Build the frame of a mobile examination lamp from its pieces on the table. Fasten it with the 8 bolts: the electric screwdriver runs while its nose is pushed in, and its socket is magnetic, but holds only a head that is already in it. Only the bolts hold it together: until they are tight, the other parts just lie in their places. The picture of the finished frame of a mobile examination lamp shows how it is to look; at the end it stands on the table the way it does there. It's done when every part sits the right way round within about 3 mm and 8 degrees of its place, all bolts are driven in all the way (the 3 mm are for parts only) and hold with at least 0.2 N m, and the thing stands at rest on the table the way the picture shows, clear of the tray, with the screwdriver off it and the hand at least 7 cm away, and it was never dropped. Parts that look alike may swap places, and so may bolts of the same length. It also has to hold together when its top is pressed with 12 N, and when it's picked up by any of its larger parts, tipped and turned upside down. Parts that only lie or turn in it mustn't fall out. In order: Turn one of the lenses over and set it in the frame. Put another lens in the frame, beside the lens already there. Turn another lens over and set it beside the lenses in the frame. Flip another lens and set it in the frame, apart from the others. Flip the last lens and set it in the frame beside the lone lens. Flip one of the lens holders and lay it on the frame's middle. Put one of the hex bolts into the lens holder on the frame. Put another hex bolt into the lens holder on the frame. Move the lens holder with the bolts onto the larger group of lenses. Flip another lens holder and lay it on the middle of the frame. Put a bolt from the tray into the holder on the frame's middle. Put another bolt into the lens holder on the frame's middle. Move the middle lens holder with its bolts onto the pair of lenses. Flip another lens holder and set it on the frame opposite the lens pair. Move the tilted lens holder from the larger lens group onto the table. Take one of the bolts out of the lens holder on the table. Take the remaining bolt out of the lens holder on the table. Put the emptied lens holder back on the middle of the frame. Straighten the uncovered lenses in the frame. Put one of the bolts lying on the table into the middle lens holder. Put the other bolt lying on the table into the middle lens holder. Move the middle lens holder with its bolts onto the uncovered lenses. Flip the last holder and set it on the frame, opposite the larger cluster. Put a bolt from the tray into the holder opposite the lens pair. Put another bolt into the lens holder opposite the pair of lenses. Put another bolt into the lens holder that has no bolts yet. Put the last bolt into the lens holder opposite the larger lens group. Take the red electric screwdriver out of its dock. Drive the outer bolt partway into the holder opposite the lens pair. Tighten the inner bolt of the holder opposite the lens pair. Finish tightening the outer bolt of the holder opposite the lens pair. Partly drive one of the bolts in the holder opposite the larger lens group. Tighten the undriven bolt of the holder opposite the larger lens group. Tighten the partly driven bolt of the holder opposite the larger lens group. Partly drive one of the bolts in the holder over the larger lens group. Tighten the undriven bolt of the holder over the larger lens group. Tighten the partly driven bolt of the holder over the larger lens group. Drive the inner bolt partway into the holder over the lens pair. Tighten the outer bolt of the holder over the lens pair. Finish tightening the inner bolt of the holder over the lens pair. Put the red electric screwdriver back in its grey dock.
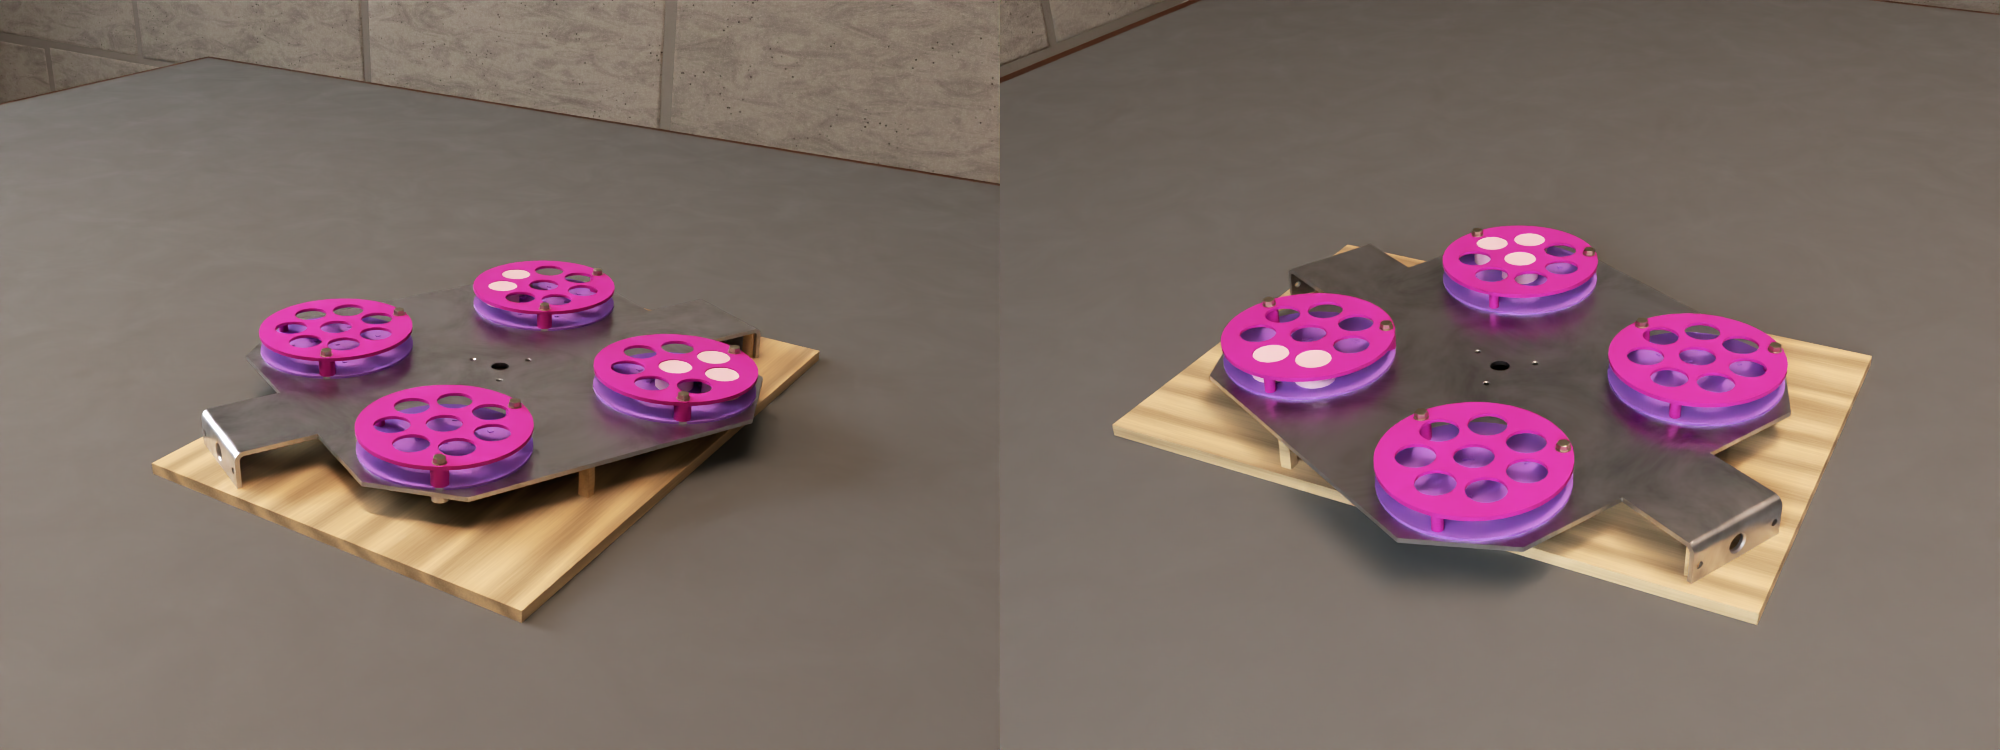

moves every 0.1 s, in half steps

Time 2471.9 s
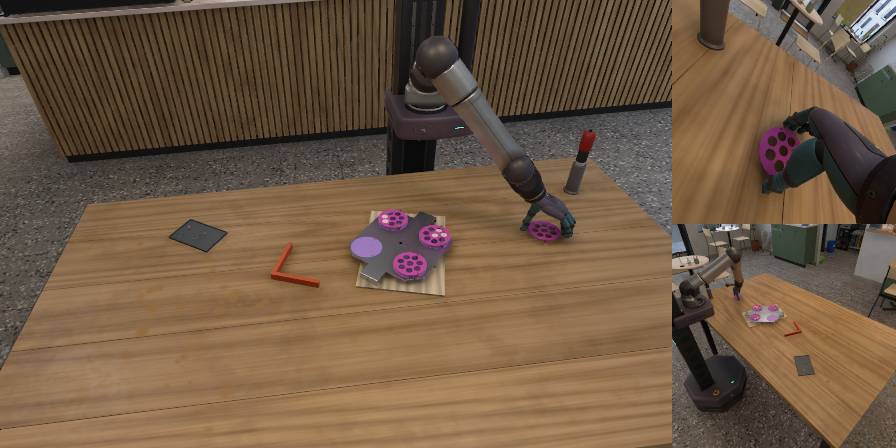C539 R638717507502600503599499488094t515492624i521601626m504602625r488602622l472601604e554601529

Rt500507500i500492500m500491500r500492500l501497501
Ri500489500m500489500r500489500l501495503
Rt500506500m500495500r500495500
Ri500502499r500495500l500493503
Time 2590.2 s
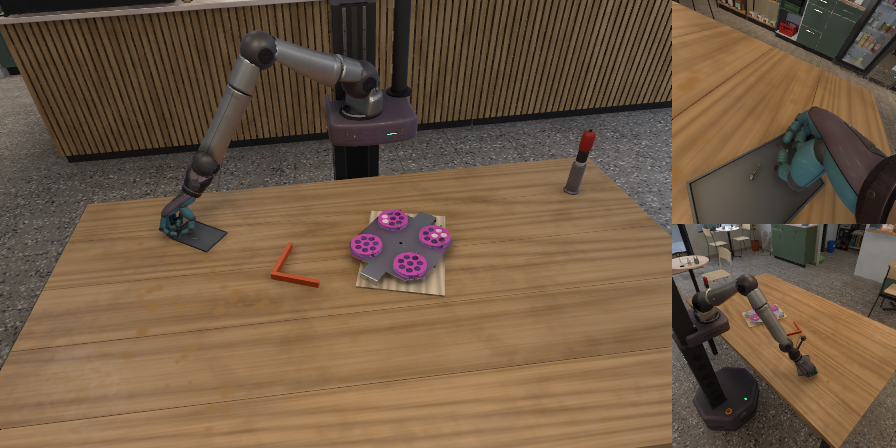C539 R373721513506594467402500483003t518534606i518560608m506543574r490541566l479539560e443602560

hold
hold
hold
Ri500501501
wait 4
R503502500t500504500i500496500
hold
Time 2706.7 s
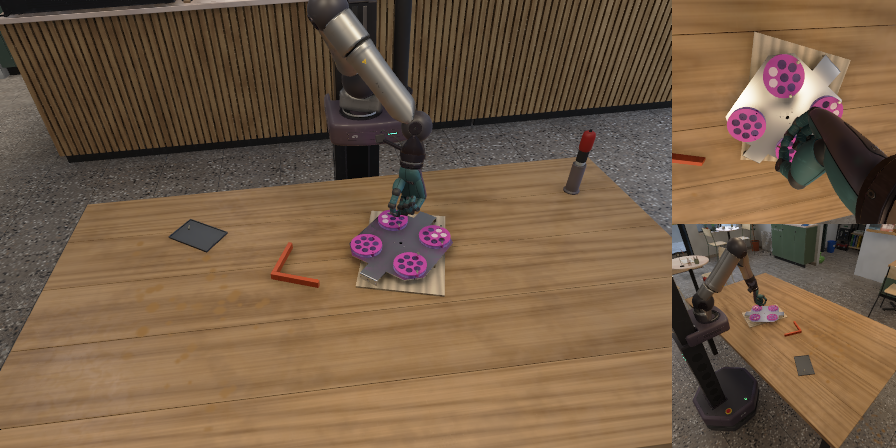C539 R529690491457555429540582540000t517538606i519551608m506543572r490540564l479540558e490574547

R487488512469470481500
R487490512474466477500
R485492513480464475500
R484494512488462474500
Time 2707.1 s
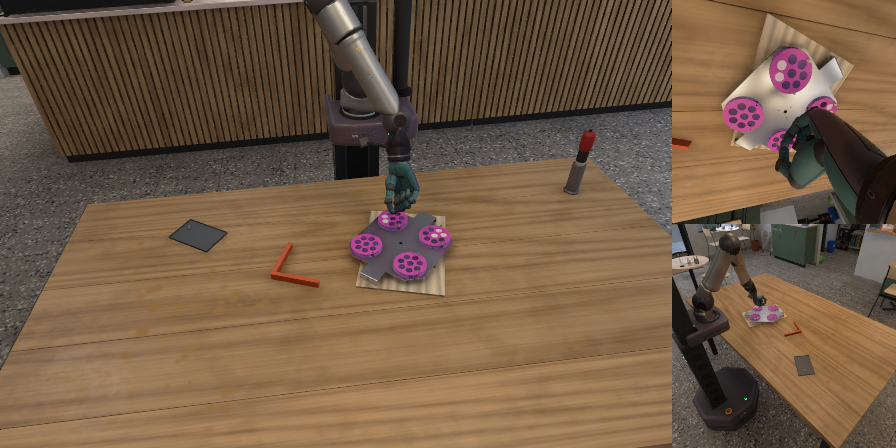C539 R527688492476547415543584534000t517538606i519551608m506543572r490540564l479540558e487569556

R483496510494462472500
R484500509502462472500
R483500507506462471500
R485500503512464472500e571468520
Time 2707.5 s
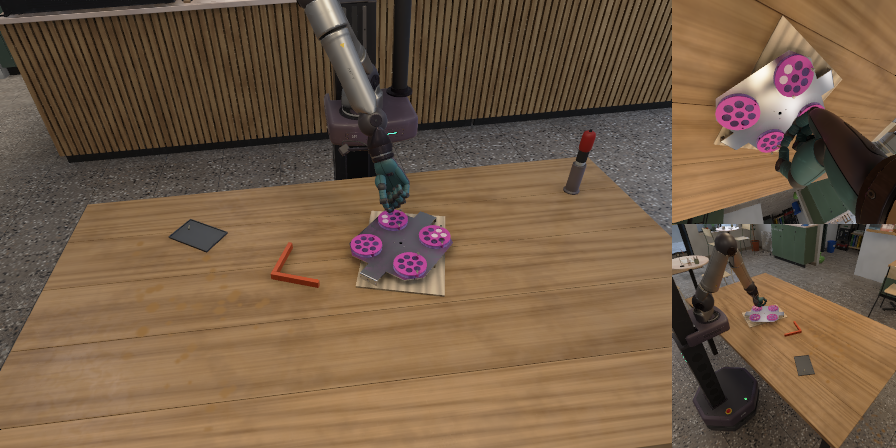C539 R526688493501548412548577543000t517538606i519551608m506543572r490540564l479540558e483567563

R487496502516466471500
R486500505524468472500
R485504506531472475500
R485508506535474477500
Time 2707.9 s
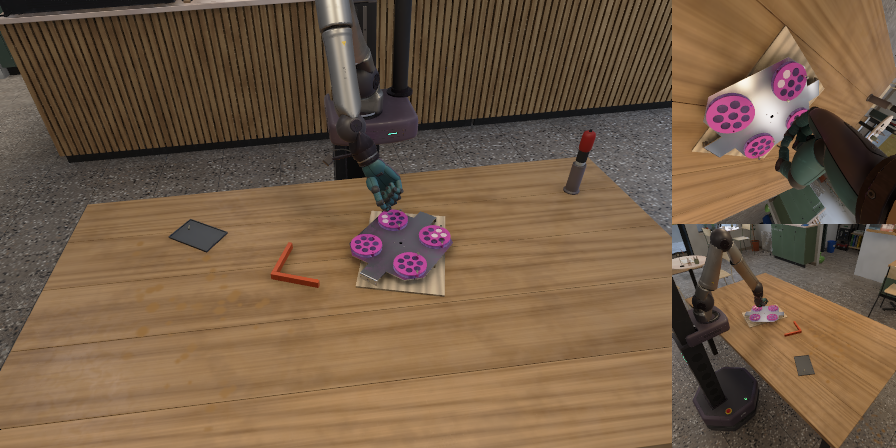C539 R525688493522553418550566556000t517538606i519551608m506543572r490540564l479540558e492564562

R485510503539476479500
R487514502543480481500
R488516501544482483500
R488522501545486484500
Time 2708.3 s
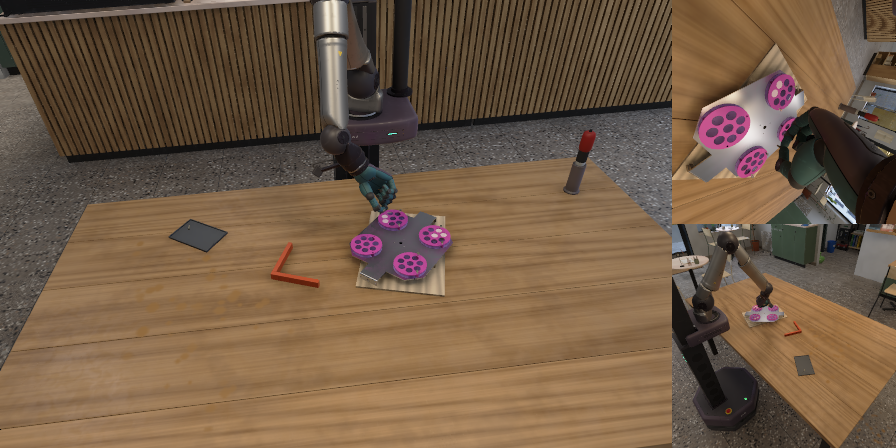C539 R523690494539567437548544576000t517538606i519551608m506543572r490540564l479540558e492569555

R490524500547490486500
R491530501548492488500
R493532500547494490500
R493532500543496491500
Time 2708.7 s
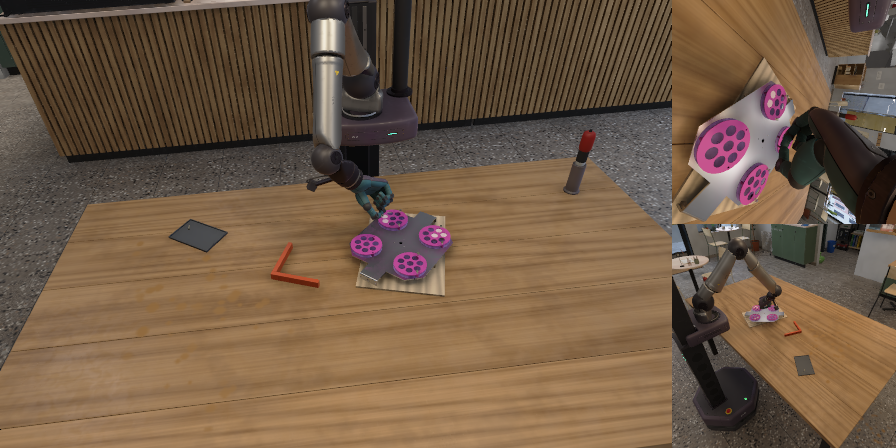C539 R522695495548577458546519587000t517538606i519551608m506543572r490540564l479540558e491577544

R496528501537498493500
R496522501528498494500
R497516502519498496500
hold
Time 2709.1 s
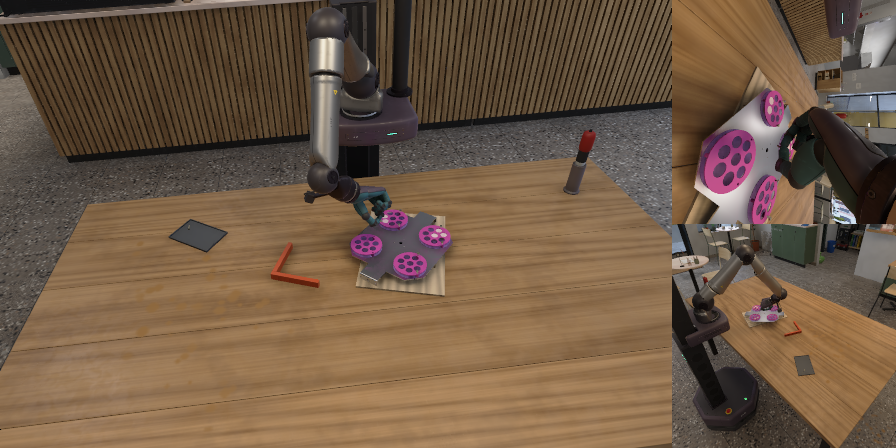C539 R522699495551581471545503589000t517538606i519551608m506543572r490540564l479540558e490585537

R498504501504500499500
hold
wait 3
R501498502
hold
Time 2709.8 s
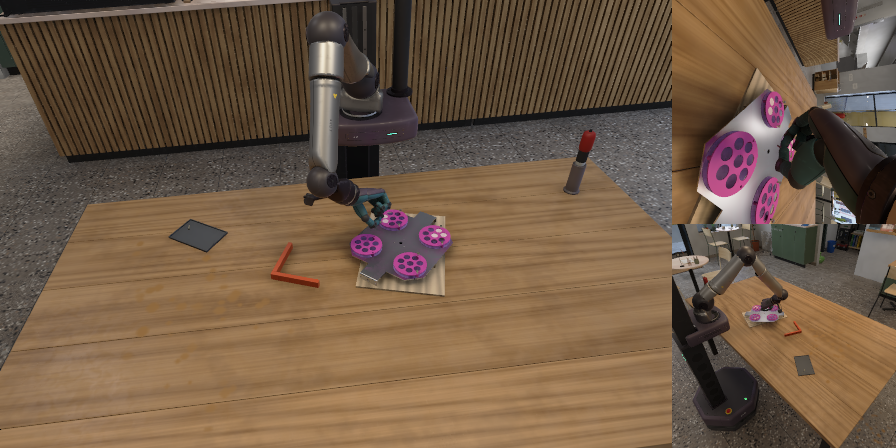C539 R521700495551582474545500589000t517538606i519551608m506543572r490540564l479540558e490586536

hold
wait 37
R497500502499500496500
R497504502496500491500
R494510505490500480500
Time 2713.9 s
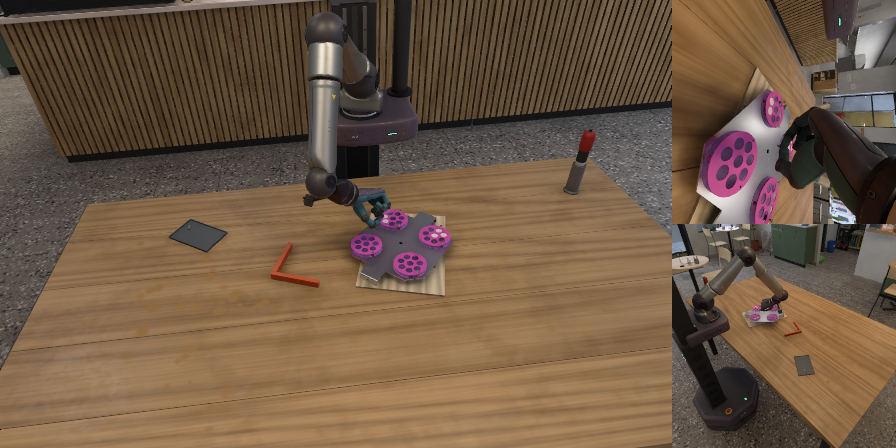C539 R521700495553581474545500589000t517538606i519551608m506543572r490540564l479540558e489586536

R491516504484500472500
R487520507481500464500
R487522507481500460500
R487522507479500458500
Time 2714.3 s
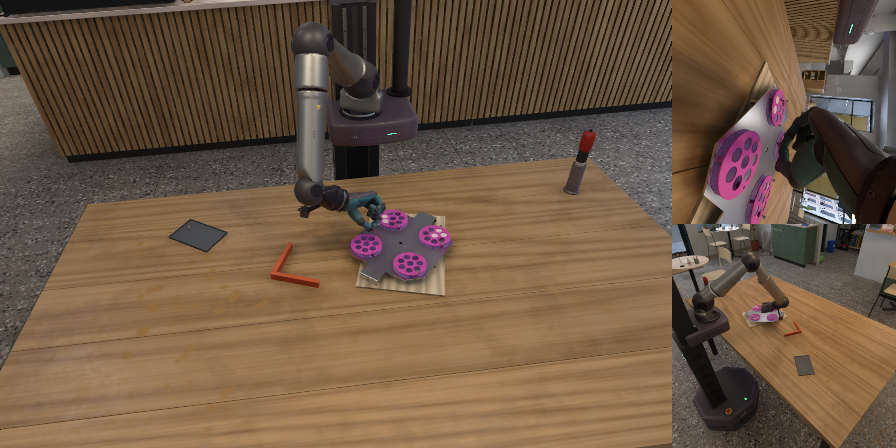C539 R520703496567566466545500589000t517538606i519551608m506543572r490540564l479540558e481591535

R487524507478500456500
R487526507480500462500
R489526505484502467500e437562499
R494524505489500478500
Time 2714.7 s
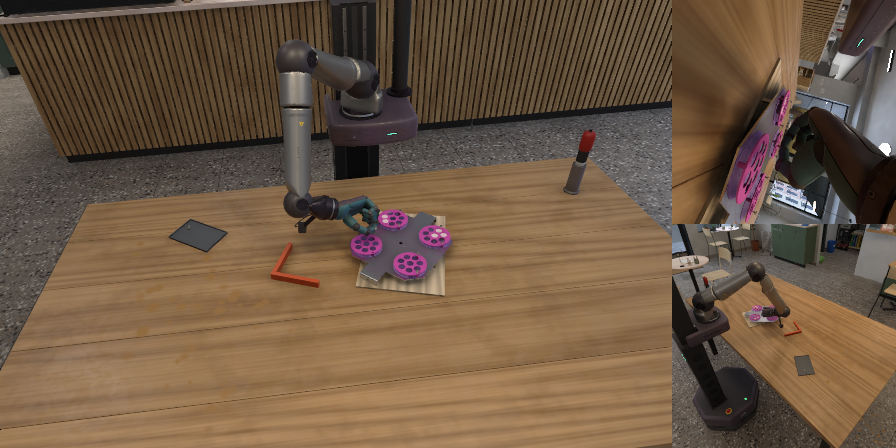C539 R519706496579548460545500589000t517538606i519551608m506543572r490540564l479540558e470601534

R497522502493500487500
R500516503
R501510502
R501504502
